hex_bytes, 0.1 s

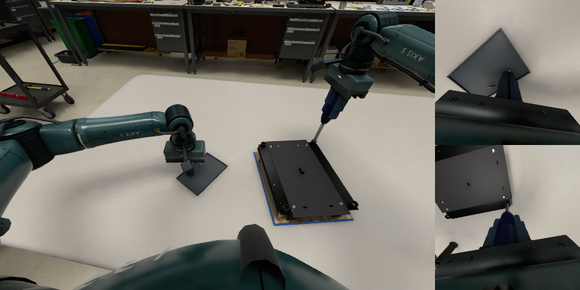R 334 303 446, 0 100 0, -9 0 100, 29. L -90 473 353, 2 100 1, -100 2 0, 2. Base. Head 10 45. Camera 1248, 0 71 71, 100 0 0

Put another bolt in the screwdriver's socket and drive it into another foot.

800800800800800800FFF800800800800800800FF6800800800800800
